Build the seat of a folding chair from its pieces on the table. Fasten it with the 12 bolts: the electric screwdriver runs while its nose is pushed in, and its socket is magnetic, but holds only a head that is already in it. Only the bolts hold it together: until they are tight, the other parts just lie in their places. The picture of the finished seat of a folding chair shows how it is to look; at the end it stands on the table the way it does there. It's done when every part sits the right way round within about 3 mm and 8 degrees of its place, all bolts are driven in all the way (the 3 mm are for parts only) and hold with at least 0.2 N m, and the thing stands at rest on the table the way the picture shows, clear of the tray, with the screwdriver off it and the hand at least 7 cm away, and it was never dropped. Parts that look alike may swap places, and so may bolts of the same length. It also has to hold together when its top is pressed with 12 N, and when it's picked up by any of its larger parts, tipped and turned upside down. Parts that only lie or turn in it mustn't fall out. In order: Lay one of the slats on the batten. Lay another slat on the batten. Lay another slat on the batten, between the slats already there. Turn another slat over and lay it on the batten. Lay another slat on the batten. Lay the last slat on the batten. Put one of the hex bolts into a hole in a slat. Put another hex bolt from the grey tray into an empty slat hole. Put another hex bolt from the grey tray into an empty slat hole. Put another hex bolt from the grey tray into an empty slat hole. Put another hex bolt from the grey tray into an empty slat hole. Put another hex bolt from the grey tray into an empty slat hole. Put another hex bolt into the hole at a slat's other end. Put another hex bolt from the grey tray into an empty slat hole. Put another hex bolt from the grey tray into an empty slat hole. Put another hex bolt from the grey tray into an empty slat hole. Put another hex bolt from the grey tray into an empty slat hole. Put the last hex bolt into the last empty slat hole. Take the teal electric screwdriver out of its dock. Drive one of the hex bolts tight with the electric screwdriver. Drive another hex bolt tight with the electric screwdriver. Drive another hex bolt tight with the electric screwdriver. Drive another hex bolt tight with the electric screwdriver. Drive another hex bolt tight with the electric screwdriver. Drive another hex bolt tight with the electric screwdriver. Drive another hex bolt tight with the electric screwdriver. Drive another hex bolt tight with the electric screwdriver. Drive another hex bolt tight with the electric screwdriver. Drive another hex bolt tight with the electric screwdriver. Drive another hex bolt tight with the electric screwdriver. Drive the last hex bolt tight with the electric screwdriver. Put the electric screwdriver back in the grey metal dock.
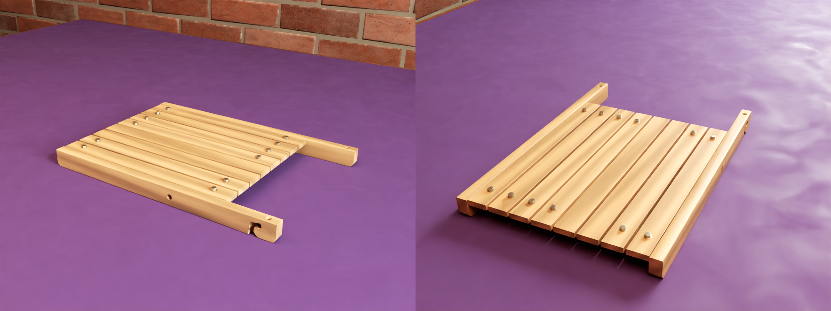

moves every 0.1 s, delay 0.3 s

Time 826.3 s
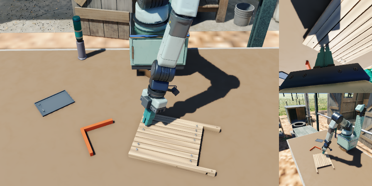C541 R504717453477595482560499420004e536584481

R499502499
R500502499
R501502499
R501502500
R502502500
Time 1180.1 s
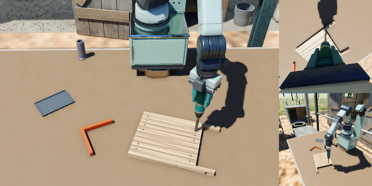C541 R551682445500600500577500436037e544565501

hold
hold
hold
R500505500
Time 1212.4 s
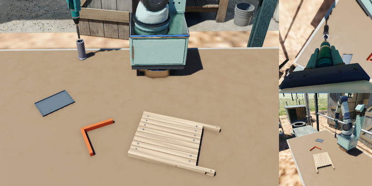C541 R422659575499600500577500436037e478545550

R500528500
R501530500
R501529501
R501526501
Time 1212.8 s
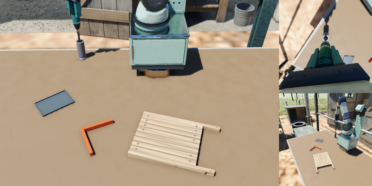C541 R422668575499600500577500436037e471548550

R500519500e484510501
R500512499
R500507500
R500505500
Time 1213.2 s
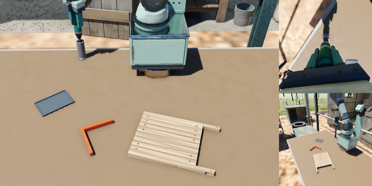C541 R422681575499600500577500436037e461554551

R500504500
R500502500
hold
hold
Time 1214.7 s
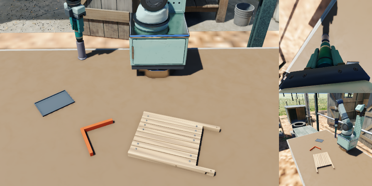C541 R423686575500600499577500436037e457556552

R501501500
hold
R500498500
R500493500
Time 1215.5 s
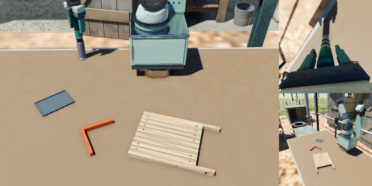C541 R422684575500600499577500436062e457556552

R500463500
R500465500
R501473500
R501481500
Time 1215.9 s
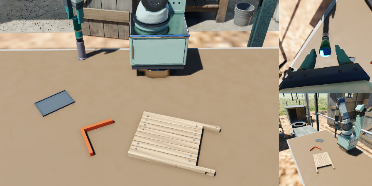C541 R422670574499600499577500436062e467550549

R501489501
hold
R500499500
hold
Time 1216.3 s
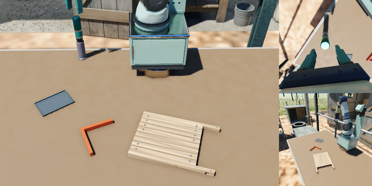C541 R423660575499600499577500436062e477545550

hold
hold
hold
hold
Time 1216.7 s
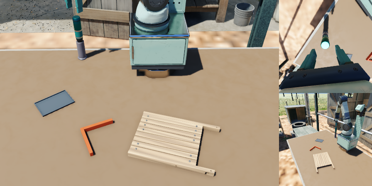C541 R423659575500600499577500436062e478545550

hold
hold
hold
hold
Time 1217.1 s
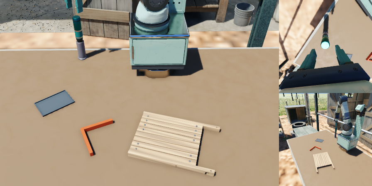C541 R423659575500600499577500436062e478545550

done
